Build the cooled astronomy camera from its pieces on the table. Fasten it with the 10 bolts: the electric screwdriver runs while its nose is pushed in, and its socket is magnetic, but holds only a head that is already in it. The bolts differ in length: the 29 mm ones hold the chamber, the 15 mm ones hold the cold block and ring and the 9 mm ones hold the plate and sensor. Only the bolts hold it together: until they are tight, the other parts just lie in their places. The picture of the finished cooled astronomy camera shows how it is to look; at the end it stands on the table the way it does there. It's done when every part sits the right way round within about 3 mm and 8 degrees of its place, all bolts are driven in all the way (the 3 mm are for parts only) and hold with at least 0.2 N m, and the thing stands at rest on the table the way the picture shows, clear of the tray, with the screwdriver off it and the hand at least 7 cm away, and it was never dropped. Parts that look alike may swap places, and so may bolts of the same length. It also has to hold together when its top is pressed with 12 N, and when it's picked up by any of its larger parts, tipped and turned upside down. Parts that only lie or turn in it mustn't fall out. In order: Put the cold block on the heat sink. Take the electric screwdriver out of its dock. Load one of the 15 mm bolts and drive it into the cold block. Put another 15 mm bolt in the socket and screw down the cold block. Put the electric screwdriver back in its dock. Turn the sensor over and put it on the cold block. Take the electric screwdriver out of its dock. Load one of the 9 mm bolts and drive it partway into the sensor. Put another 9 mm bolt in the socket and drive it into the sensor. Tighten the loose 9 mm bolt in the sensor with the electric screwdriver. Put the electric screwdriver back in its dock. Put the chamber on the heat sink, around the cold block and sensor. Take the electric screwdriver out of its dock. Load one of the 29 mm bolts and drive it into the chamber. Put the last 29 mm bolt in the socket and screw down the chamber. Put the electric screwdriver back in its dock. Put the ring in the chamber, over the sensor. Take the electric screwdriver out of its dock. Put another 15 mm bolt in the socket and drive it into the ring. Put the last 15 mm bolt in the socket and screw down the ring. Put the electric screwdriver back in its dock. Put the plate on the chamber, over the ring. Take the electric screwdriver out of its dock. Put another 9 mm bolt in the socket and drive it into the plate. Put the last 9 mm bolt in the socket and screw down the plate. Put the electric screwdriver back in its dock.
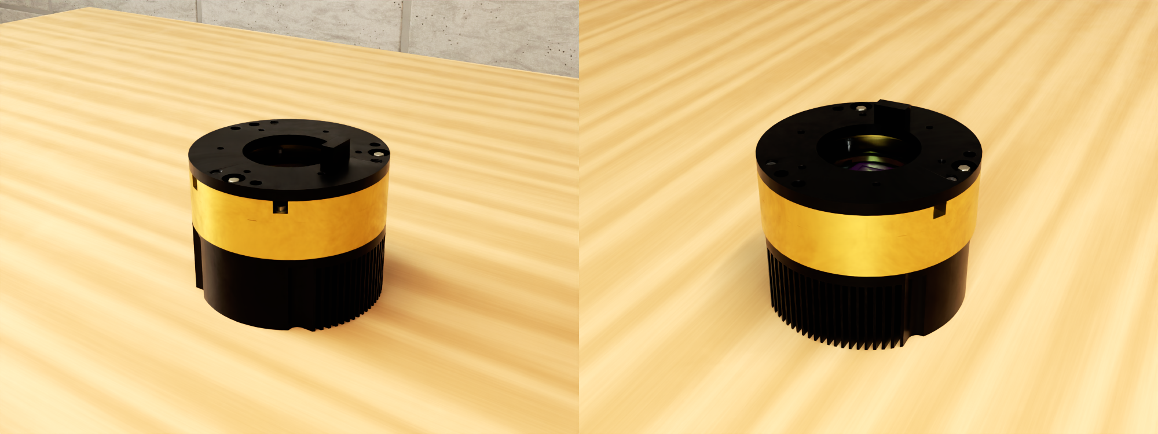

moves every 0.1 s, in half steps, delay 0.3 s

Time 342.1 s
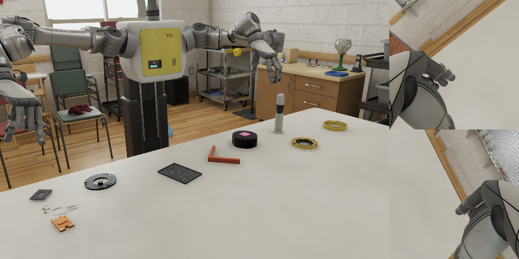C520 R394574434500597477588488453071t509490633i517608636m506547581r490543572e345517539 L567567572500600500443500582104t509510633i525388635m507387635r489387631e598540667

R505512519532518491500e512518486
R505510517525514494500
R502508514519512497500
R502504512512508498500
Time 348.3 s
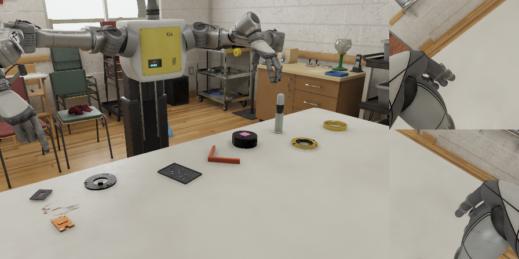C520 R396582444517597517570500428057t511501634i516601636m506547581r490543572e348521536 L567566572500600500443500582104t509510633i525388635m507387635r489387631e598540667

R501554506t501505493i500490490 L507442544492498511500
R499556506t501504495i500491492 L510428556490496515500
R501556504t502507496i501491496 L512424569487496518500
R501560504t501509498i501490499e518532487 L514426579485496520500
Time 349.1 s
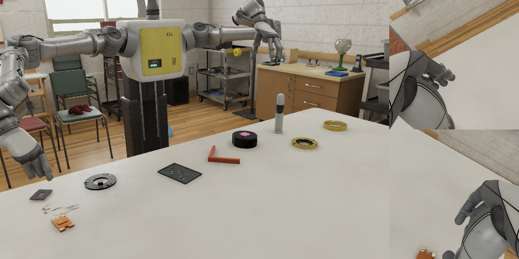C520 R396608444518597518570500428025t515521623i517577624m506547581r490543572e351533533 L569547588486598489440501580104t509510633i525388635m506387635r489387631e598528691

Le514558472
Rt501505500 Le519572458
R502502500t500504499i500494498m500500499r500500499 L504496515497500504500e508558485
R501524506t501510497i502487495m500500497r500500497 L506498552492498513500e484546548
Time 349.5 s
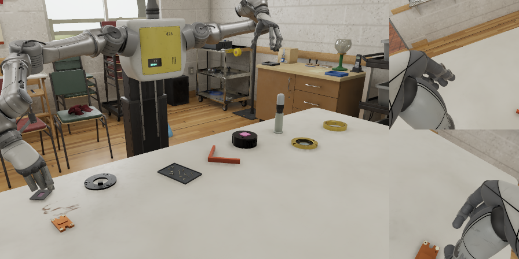C520 R395616444518597517570500428015t516527622i518570624m506547580r490543572e352537532 L570539601475595480438500578104t509510633i525388635m506387635r489387631e592521712

R499540508t501516494i503482491m500500496r500500497e517528493 L510498582487496520500e467558584
R499550506t501514496i502487494m500500496r500500497 L510508595484494526500
R500552502t499496502i498508504m500500502r500500502 L516524596482494526500
R502550502m500500502 L516542579486494522500e434568597
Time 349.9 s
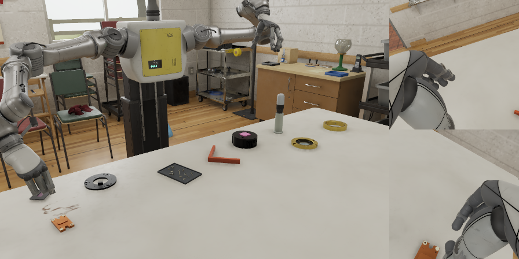C520 R396619443518597517570500428006t517534621i519564622m507547579r490544571e353540532 L571539604471593478437499578104t509510633i525388635m506387635r489387631e593533713

R500530500 L512538556491496517500e429472621
R498522502m500500502 L503534547494498513500e432438613
R495522503t500499501 L503538549492498513500e434460589
R500520502 L508556556490496515500e425506578
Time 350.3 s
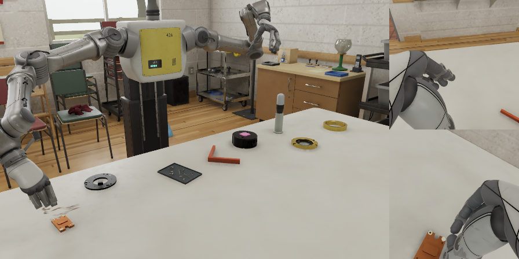C520 R396630444518597518570500428000t518538621i519563622m507547578r490543570e356546531 L573543621457583464434498575104t509510633i525388635m506387635r489387631e581554732

R502514500 L512572565489496517500
R502506502 L512582567489496519500
L510588564489496519500e415580539
L507590562489496517500
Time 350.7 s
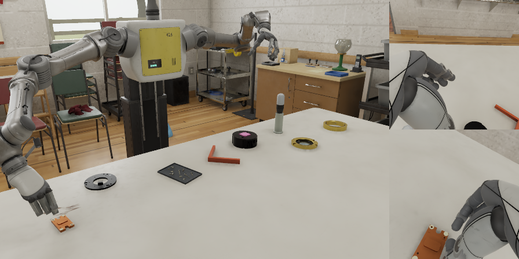C520 R395635444518597517570500428005t517535622i518566624m507547580r490544571e359550530 L574554633449575457433496574104t509510633i525388635m506387635r489387631e561552756

L505594559490496515500
L508596554492496513500
L508598552492496513500
L507596550492498513500
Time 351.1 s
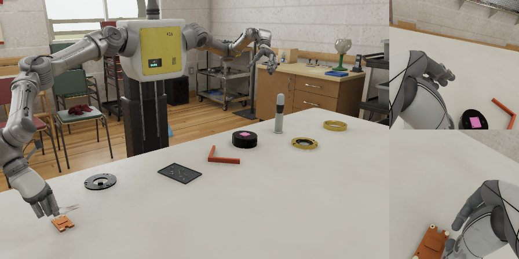C520 R396636444518597517570500428005t517535622i518566624m507547580r490544571e359551530 L576573646441563449431494572104t509510633i525388635m506387635r489387631e542569763

L507598550492498511500
L507596544494498511500
L506596539494498511500
L505588533495498509500
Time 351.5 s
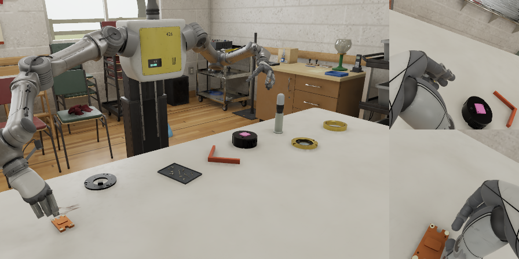C520 R396636444518597517570500428005t517535622i518566624m507547580r490544571e360551530 L577591655437554444430492571104t509510633i525388635m506387635r489387631e531578764

L504576529497498506500
L503556523497498504500
L504534515
L501516508500500502500
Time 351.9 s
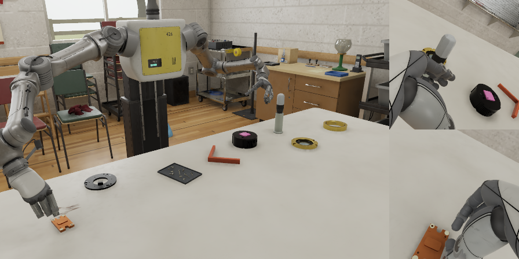C520 R396636444518597517570500428005t517535622i518566624m507547580r490544571e360551530 L578613663434545440430490571104t509510633i525388635m506387635r489387631e521588760

hold
hold
hold
hold
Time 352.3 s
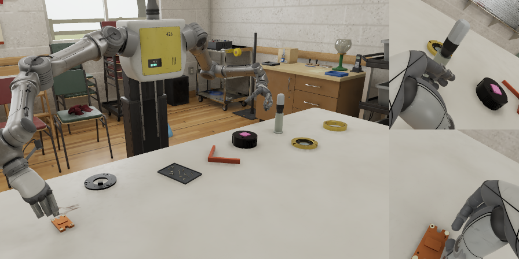C520 R396636444518597517570500428005t517535622i518566624m507547580r490544571e360551530 L579619666433543439429490570104t509510633i525388635m506387635r489387631e520590759

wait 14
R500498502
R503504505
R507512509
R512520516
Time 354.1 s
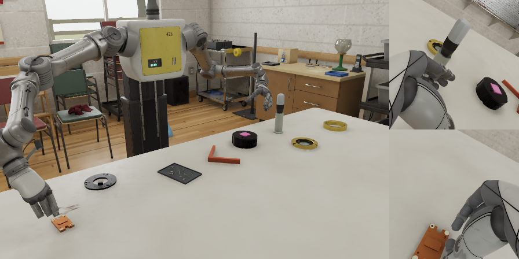C520 R396636444518597517570500428005t517535622i518566624m507547580r490544571e360551530 L579619666433543439429490570104t509510633i525388635m506387635r489387631e520590759

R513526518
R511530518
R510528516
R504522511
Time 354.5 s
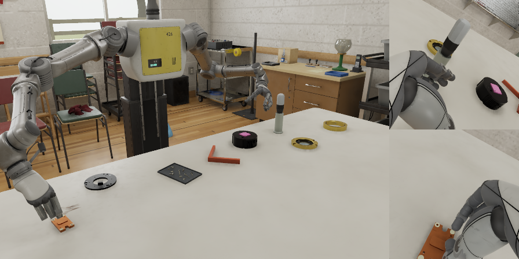C520 R398641446517597517570500428005t517535622i518566624m507547580r490544571e359552531 L579619666433543439429490570104t509510633i525388635m506387635r489387631e520590759

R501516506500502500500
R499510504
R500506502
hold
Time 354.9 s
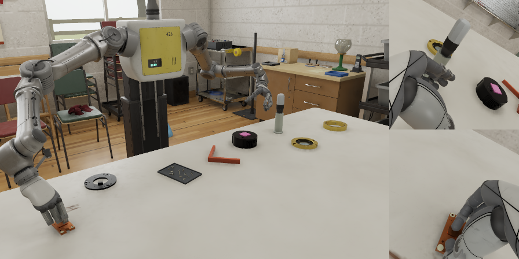C520 R399646448517597517570500428005t517535622i518566624m507547580r490544571e359555531 L579619666433543439429490570104t509510633i525388635m506387635r489387631e520590759

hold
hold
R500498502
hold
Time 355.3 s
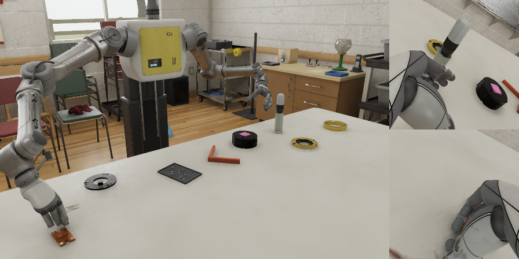C520 R399647449518597517569500428005t517535622i518566624m507547580r490544571e360556531 L579619666433543439429490570104t509510633i525388635m506387635r489387631e520590759

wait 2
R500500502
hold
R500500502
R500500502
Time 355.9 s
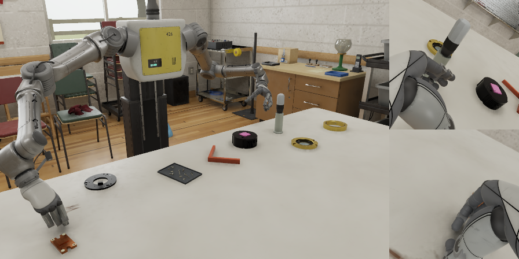C520 R399647449518597517569500428005t517535622i518566624m507547580r490544571e360556531 L579619666433543439429490570104t509510633i525388635m506387635r489387631e520590759

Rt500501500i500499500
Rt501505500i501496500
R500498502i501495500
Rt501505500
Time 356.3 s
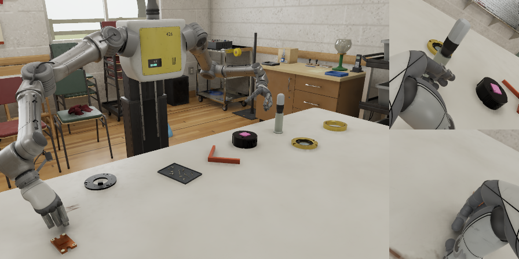C520 R399648449518597517569500428005t517535622i518566624m507547580r490544571e360557531 L579619666433543439429490570104t509510633i525388635m506387635r489387631e520590759

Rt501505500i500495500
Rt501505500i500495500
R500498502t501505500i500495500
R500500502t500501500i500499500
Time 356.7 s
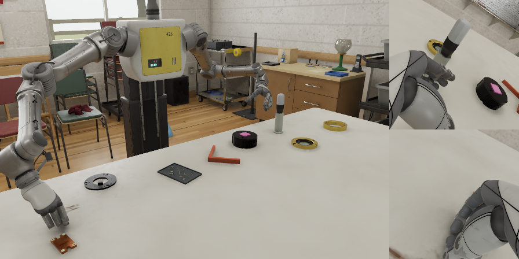C520 R399648449518597517569500428000t518541623i519561624m507547580r490544571e360557531 L579619666433543439429490570104t509510633i525388635m506387635r489387631e520590759

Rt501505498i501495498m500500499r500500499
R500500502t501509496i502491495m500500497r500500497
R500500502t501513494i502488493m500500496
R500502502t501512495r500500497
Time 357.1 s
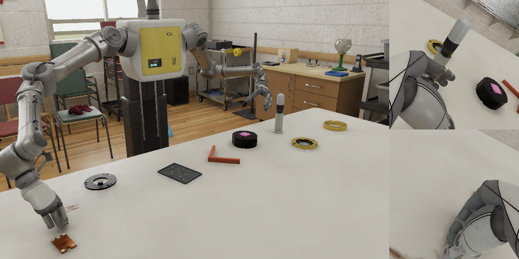C520 R399648449518597517569500428000t519544623i519558624m507547580r490544571e360557531 L579619666433543439429490570104t509510633i525388635m506387635r489387631e520590759

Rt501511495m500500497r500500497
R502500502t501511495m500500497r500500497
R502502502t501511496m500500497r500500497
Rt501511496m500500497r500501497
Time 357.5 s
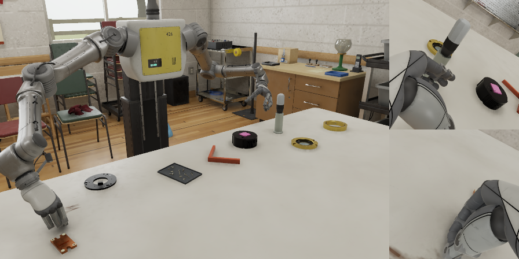C520 R399649448518597517569500428000t519546622i520557623m507547576r490544567e361558531 L579619666433543439429490570104t509510633i525388635m506387635r489387631e520590759

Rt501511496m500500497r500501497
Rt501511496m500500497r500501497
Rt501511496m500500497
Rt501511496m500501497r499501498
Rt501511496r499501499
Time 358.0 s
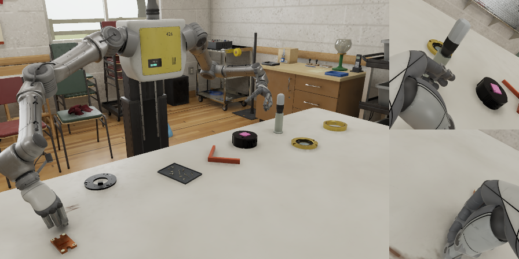C520 R399649448518597517569500428000t519546622i520556623m507547571r490545563e361558531 L579619666433543439430490570104t509510633i525388635m506387635r489387631e520590759

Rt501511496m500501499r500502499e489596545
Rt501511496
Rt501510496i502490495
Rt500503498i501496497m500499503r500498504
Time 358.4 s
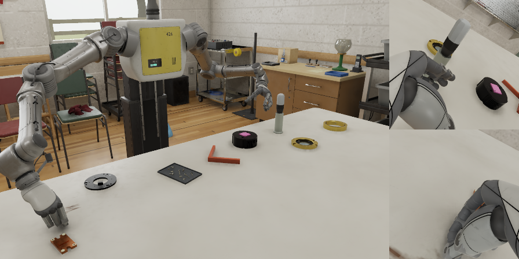C520 R399649448518597517569500428000t519546622i520556623m507548568r489546561e361558531 L579619666433543439430490570104t509510633i525388635m506387635r489387631e520590759

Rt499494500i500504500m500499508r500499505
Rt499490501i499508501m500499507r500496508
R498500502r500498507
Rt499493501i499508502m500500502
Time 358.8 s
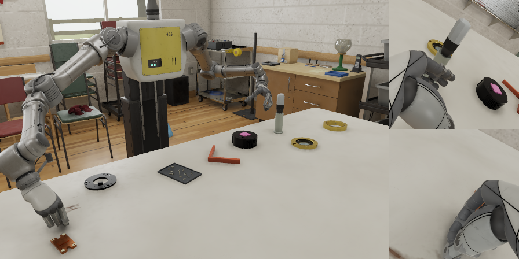C520 R399649449518597517569500428000t519545622i520557623m507547570r489546562e359570537 L579619666433543439429490570104t509510633i525388635m506387635r489387631e520590759

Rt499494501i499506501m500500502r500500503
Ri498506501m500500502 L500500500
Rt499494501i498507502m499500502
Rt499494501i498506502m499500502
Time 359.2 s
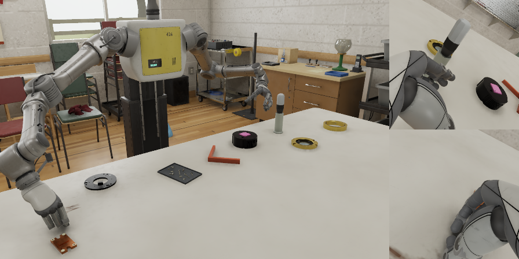C520 R399649449518597517569500428001t518538622i519563623m507547576r489543570e359570537 L579619666433543439430490570104t509510633i525388635m506387635r489387631e520590759

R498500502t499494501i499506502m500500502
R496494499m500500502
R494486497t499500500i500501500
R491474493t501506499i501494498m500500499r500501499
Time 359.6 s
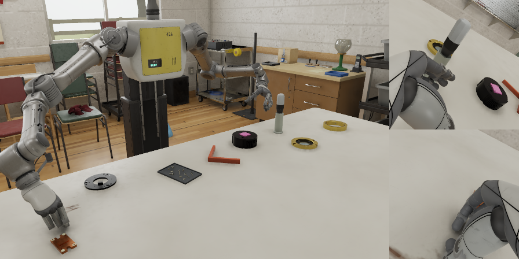C520 R399649449518597517569500428007t517534622i518567623m506547578r489543571e359570537 L579619666433543439430490570104t509510633i525388635m506387635r489387631e520590759

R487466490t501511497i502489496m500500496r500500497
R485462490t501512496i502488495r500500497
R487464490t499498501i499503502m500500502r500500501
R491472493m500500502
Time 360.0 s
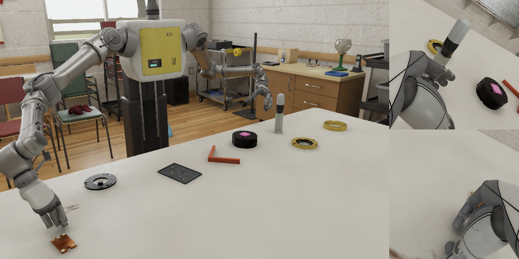C520 R398646447518597517569500428006t517534622i519567623m507547579r489544571e358567536 L579619666433543439429489570104t509510633i525388635m506387635r489387631e520590759

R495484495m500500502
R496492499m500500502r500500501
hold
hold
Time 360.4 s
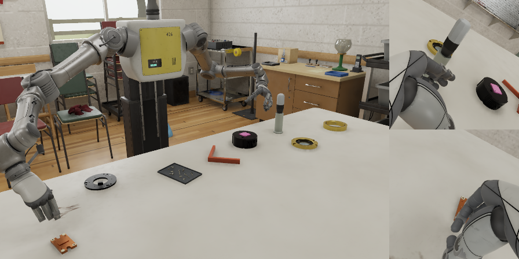C520 R395640445518597517569500428002t517537621i519565623m507547579r489543570e358565536 L579619666433543439429490570104t509510633i525388635m506387635r489387631e520590759

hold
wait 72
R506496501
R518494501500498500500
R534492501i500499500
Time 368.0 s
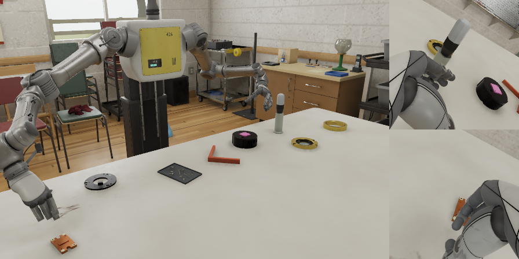C520 R395639445518597517569500428006t517534622i518568624m507546580r489543571e358565535 L579619666433543439429490570104t509510633i525388635m506387635r489387631e520590759

R552490502500498500500t500501500
R570486503500498500500 L499500504
R588484504498496500500
R599486503498496500500
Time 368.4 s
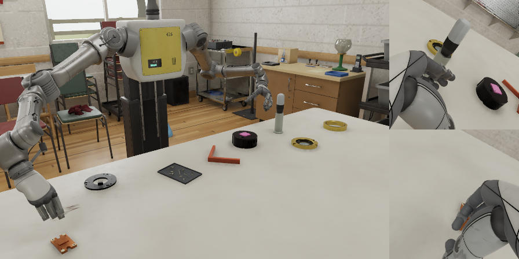C520 R402638445517597518570501428006t517534622i518567624m507546580r489543571e360565535 L579619666433543439429490570104t509510633i525388635m506387635r489387631e520590759

R599486503500496500500e535500481
R595488502
R581488502500498500500
R564488502498498498500
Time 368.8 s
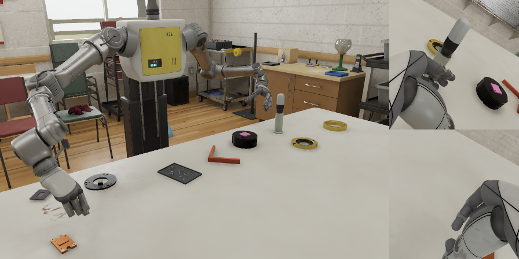C520 R419636445517597518572500430005t517535622i518567624m507546580r489543571e363565533 L579619666433543439429490570104t509510633i525388635m506387635r489387631e520590759

R544490501498498498500
R524494500
R510496502
L500500502
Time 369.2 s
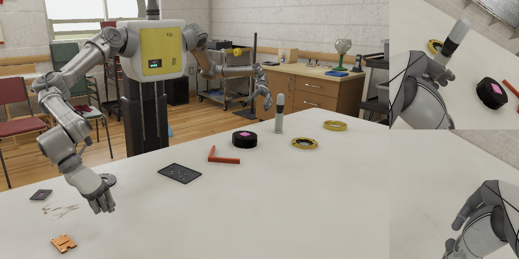C520 R435634445517597518573500431005t517535622i518567624m507546580r489543571e370566529 L579619666433543439430489570104t509510633i525388635m506387635r489387631e520590759

hold
hold
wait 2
B500494500
R500498502 B500481500
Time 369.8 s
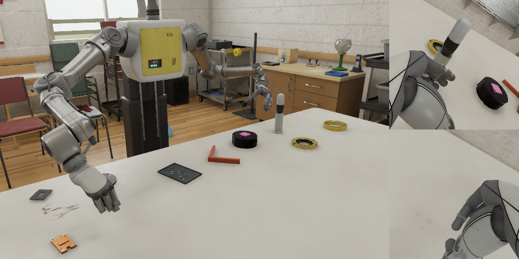C520 R437633445517597518573500432005t517535622i518567624m507546580r489543571e372566529 L579619666433543439429490570104t509510633i525388635m506387635r489387631e520590759

B500465500
B500453500
B500446500
B500443500
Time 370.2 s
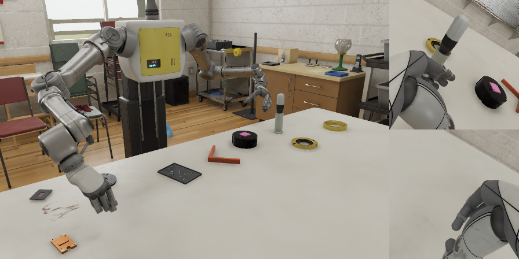C520 R432633441516597518573500432005t517535622i518567624m507546580r489543571e366566525 L574620663433542439430489570104t509510633i525388635m506387635r489387631e514590755

B500446500
B501454500
B501466499
B500482499
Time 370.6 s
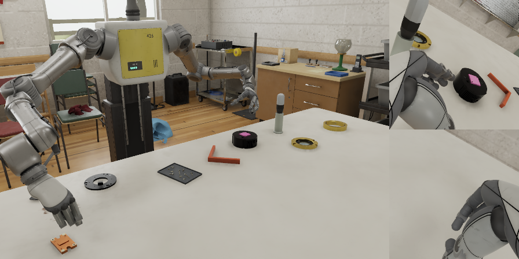C520 R414634429517597518573500432005t517535622i518567624m507546580r489543571e352566515 L555619650433543439429490570104t509510633i525388635m506387635r489387631e499590745

hold
hold
hold
hold
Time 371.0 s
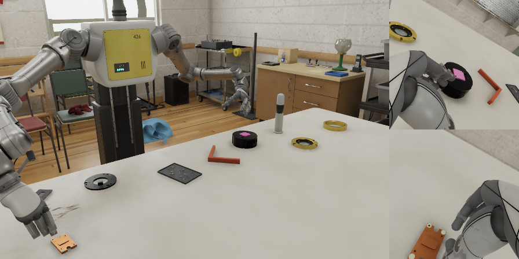C520 R404634422517597518573500431005t517535622i518567624m507546580r489543571e339566506 L546619643433543439430490570104t509510633i525388635m506387635r489387631e487590736

hold
hold
hold
hold
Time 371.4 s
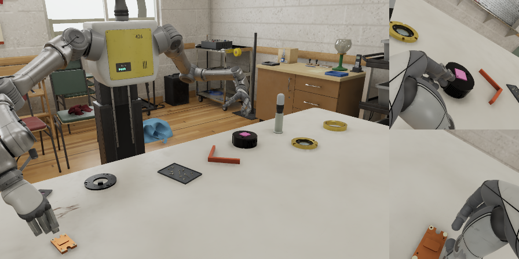C520 R404634422517597518573500432005t517535622i518567624m507546580r489543571e339566506 L546619643433543439430490570104t509510633i525388635m506387635r489387631e487590736

hold
hold
hold
hold
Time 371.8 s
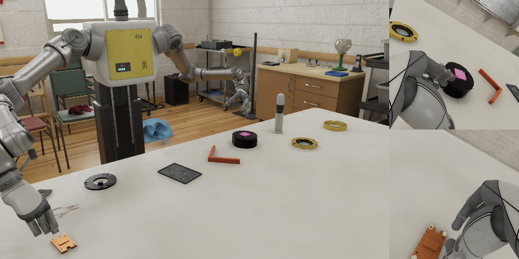C520 R404633422517597518573500432005t517535622i518567624m507546580r489543571e339566506 L546619643433543439430490570104t509510633i525388635m506387635r489387631e487590736

hold
R500498502
R500502500
R502506500
R502508500
R502508498
R500508498
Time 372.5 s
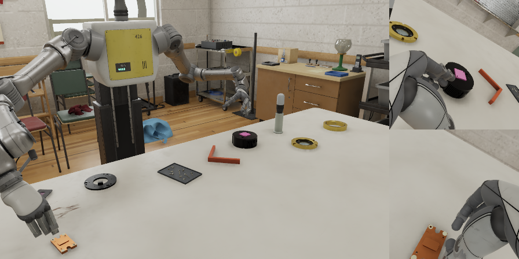C520 R404634422517597518573500432005t517535622i518567624m507546580r489543571e340566506 L546619643433543439430490570104t509510633i525388635m506387635r489387631e487590736

R500508500
hold
hold
hold
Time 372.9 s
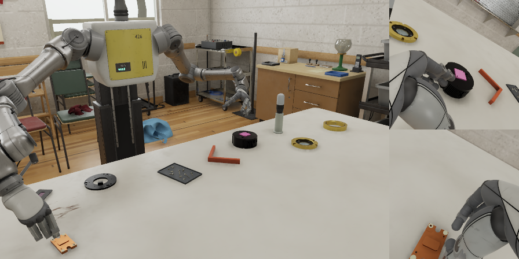C520 R405636421517597518573500431005t517535622i518567624m507546580r489543571e342567506 L546619643433543439430490570104t509510633i525388635m506387635r489387631e487590736

hold
hold
R500498500
hold
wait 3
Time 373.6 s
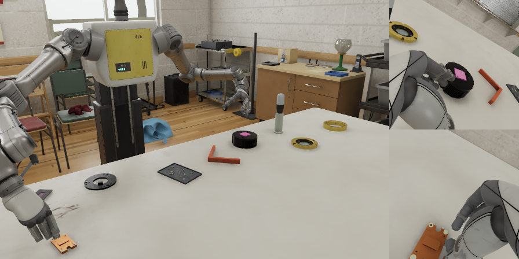C520 R405637421517597518573500432005t517535622i518567624m507546580r489543571e342568506 L546619643433543439430490570104t509510633i525388635m506387635r489387631e487590736

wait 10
R501502506
R505506509
R508514515
R511520520500502500500
R509526520
R507526517
